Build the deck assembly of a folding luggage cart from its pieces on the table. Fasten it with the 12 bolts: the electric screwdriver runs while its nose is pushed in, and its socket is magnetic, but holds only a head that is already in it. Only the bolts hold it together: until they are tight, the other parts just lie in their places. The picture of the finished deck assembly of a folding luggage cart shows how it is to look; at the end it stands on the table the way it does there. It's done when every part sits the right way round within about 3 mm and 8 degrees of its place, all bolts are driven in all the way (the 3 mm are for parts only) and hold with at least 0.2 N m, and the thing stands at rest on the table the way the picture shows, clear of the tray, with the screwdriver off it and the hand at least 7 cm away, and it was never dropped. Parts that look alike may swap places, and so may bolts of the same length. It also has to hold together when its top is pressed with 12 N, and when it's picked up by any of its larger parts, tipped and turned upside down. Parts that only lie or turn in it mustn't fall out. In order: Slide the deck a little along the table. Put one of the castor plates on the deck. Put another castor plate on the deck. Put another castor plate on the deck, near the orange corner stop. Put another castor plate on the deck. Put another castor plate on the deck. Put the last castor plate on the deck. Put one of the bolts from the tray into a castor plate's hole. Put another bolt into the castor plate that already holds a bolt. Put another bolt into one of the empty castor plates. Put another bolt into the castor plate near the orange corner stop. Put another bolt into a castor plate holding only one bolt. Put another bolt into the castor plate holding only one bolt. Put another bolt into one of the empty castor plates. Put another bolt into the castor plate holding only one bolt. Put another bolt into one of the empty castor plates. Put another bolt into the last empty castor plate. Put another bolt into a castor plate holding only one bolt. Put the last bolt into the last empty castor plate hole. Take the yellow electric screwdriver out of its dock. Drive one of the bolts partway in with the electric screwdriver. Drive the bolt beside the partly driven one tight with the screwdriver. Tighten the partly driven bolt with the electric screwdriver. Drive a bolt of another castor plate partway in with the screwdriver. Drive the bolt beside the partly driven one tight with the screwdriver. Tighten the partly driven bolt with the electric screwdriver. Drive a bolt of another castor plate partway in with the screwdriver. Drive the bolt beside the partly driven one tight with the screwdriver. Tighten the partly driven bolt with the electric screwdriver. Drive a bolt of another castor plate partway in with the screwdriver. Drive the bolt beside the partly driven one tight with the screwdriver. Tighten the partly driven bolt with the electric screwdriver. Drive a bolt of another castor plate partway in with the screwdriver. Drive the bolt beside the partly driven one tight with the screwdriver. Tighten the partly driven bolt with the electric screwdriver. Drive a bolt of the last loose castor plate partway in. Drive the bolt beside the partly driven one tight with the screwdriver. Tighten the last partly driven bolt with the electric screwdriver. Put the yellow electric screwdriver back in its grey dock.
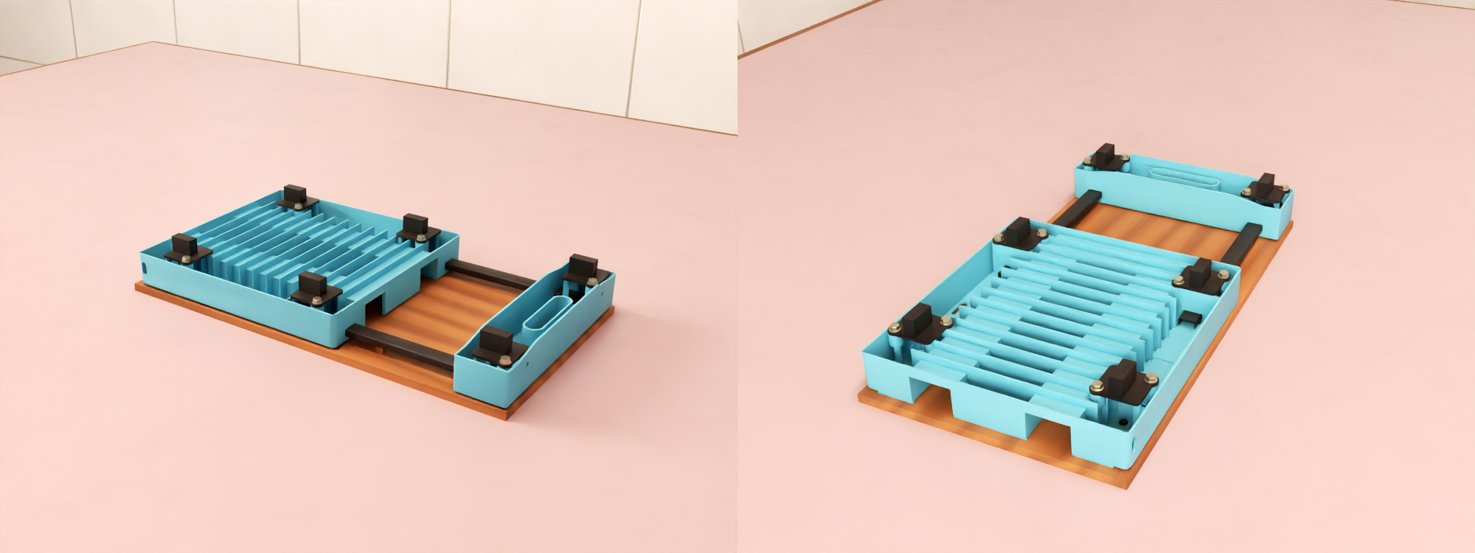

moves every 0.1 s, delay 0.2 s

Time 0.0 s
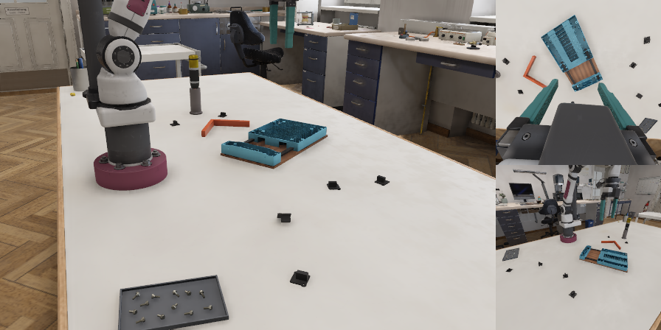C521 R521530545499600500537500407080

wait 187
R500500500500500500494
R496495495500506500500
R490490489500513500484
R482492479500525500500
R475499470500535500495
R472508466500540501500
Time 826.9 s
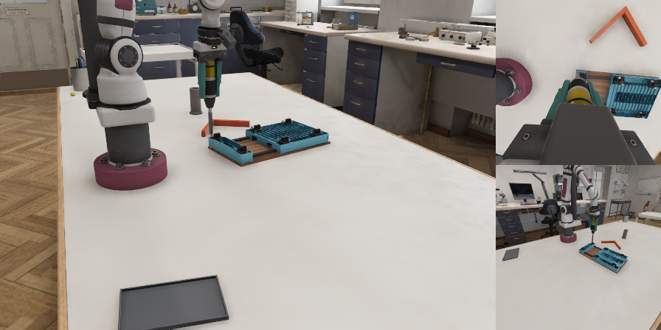C521 R474564545495600508582499557034

R502502500
R503503501
R503503501499500501500
R504502502498499503500
R506503504496500505500
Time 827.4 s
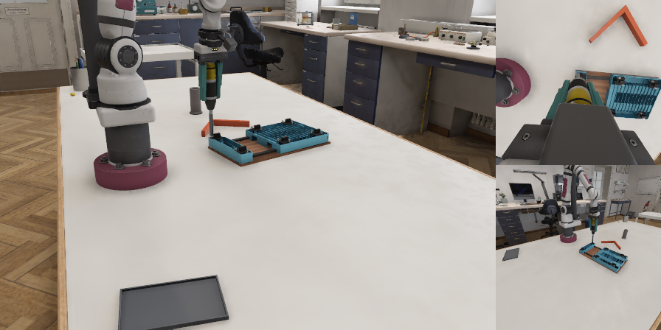C521 R474565545495600508583500556034

R508504505494500508500
R510504506494500508500
R509504506495500508500
R506504504496500504500
R502504501499500501500
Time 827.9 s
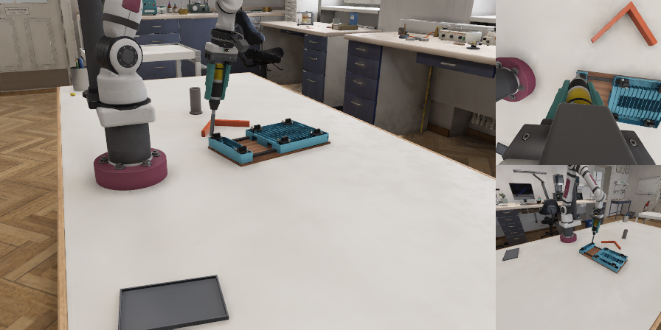C521 R477566547482598500581515556034

R501502500
R501499500
hold
R500500500
hold
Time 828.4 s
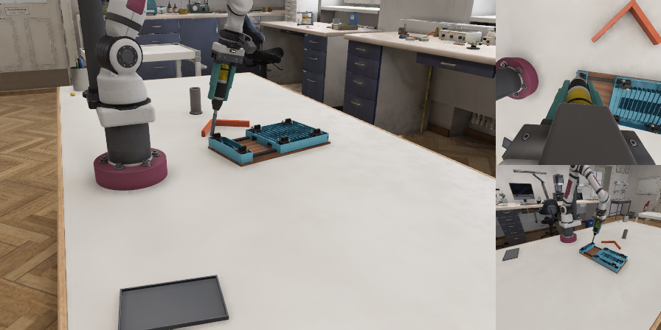C521 R479566548477597496580521556034

hold
hold
hold
R499501500501500498500
R498501499
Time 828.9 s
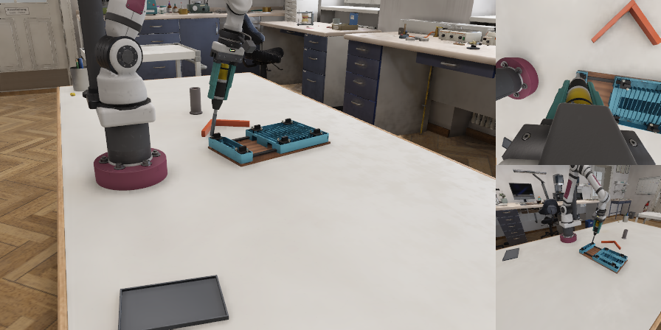C521 R479566548477597497580521556034

R496500498502500496500
R494500496504500494500
R493500495505500493500
R492500495505500493500
R492500495505500493500
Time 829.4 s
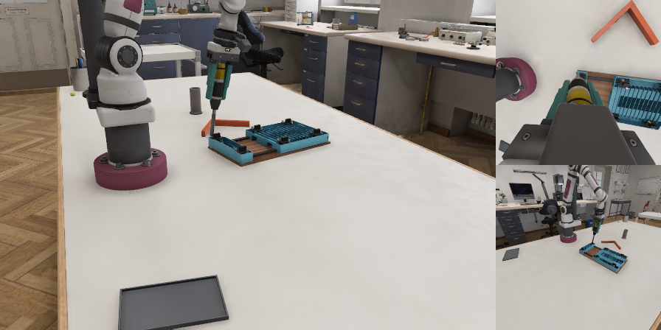C521 R477566547483599500581514556034

R492500495505500494500
R495500496503500496500
hold
R500502500
R500503500
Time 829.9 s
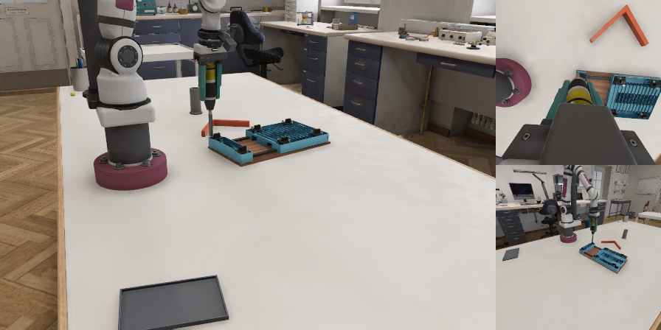C521 R474566545496600509583499556034

R500504500
R500504500
R499504500
hold
hold
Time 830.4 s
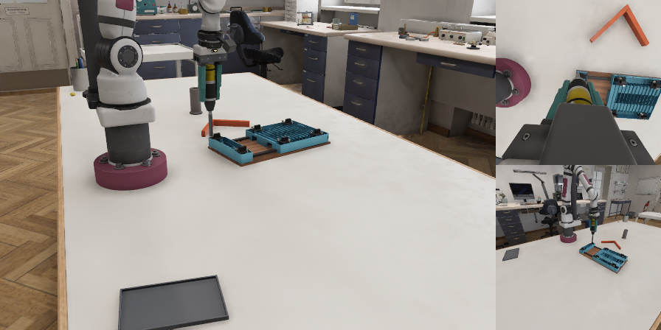C521 R474566545495600508582499557034

hold
hold
hold
R500503500
hold
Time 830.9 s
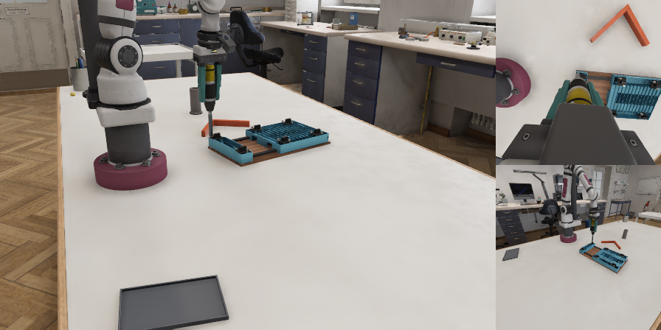C521 R474566545496600508582499557034

hold
hold
hold
hold
hold
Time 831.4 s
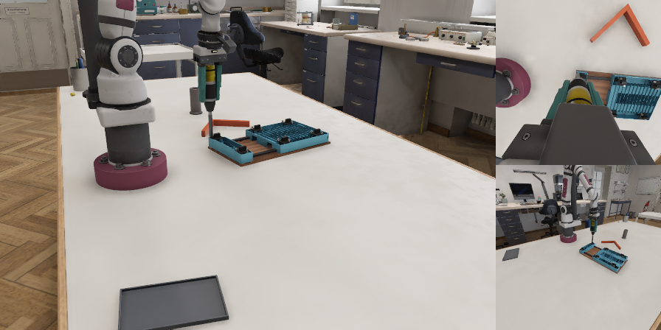C521 R474567545495600508582499557034

hold
hold
hold
hold
R499503499
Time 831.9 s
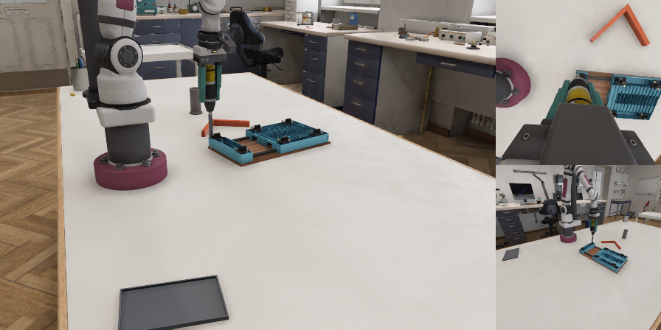C521 R474567545495600508582499557034

hold
hold
R500503500
hold
hold
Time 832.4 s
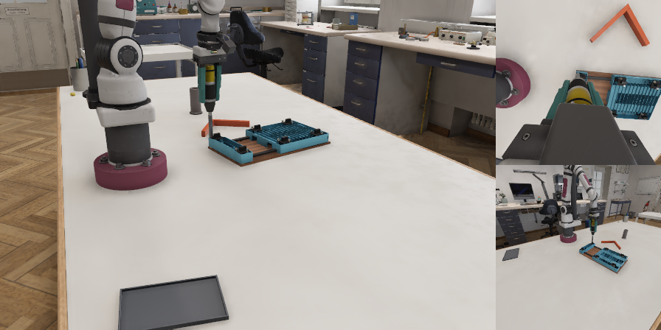C521 R474567545496600509582499557034

hold
hold
hold
hold
hold
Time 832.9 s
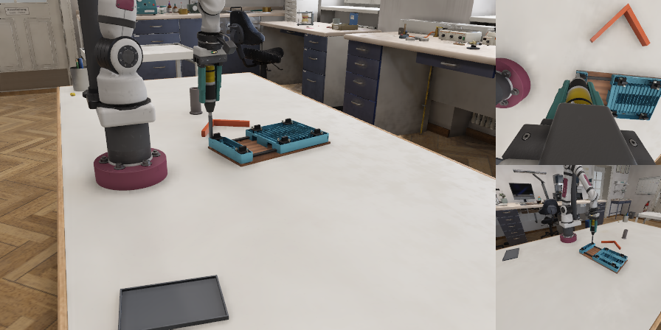C521 R474567545495600508582499557034

hold
R500504500500500500500
hold
R500504500
hold
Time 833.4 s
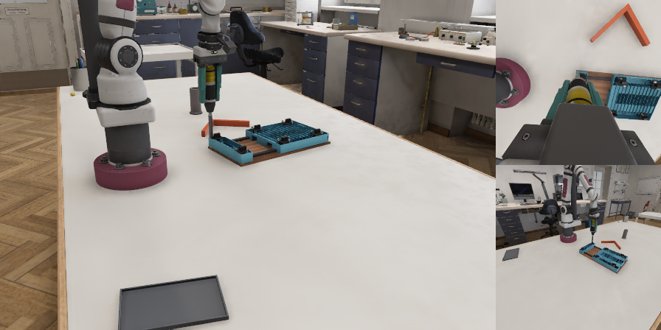C521 R474567545495600508582499557034

hold
hold
hold
hold
hold
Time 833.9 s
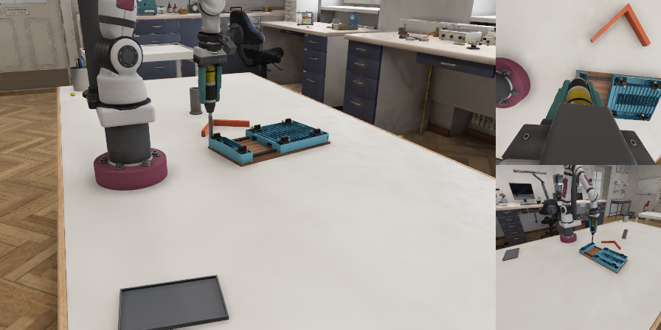C521 R474567545495600508582499557034

hold
hold
hold
hold
hold
